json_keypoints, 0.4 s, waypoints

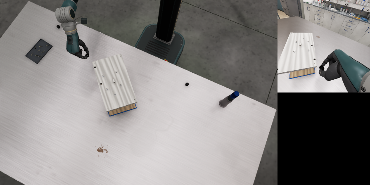R 618 -216 205, -13 39 -91, 98 21 -5, 5, tips 16 33 125, 16 60 125, 7 45 63, -10 43 56, -22 42 51. Base. Camera 1006 275 1310, -28 -13 -95, -44 90 1
{"arm": {"points": [633.5, -262.6, 314.2, 605.8, -218.2, 205.5, 630.5, -212.9, 204.3], "thumb": [15.7, 32.6, 124.6], "index": [15.5, 60.5, 125.1], "middle": [6.9, 45.4, 62.5], "ring": [-10.0, 43.4, 55.8], "little": [-21.6, 41.7, 51.1]}, "base": [0.0, 0.0, 0.000]}

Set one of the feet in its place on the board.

{"arm": {"points": [653.8, -253.4, 276.4, 622.6, -177.7, 188.2, 641.9, -172.7, 187.8], "thumb": [17.1, 40.5, 122.2], "index": [16.6, 52.7, 123.4], "middle": [6.9, 45.4, 62.4], "ring": [-10.2, 43.7, 55.5], "little": [-21.2, 41.7, 51.1]}, "base": [0.0, -0.2, 0.000]}
